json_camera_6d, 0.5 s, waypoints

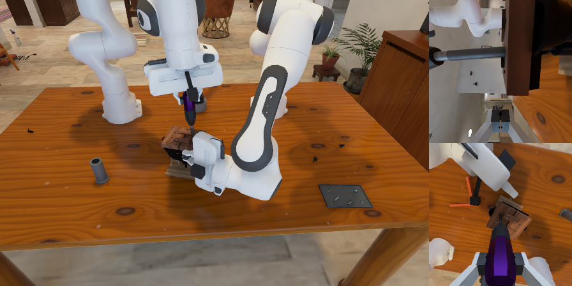R -75 -127 722, 4 75 66, -97 20 -17, 32. L -85 39 772, -89 -30 35, -1 77 64, 2. Camera 669, 1 -78 -63
{"right": {"position": [-0.075, -0.127, 0.722], "rotation": [0.259, 0.635, -0.728, -0.965, 0.199, -0.169], "gripper": 0.032}, "left": {"position": [-0.085, 0.039, 0.772], "rotation": [0.461, -0.564, 0.685, -0.007, 0.770, 0.638], "gripper": 0.002}}

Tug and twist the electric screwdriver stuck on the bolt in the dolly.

{"right": {"position": [-0.075, -0.128, 0.722], "rotation": [0.258, 0.636, -0.727, -0.965, 0.205, -0.164], "gripper": 0.022}, "left": {"position": [-0.101, 0.033, 0.781], "rotation": [0.466, -0.556, 0.688, -0.008, 0.775, 0.632], "gripper": 0.000}}
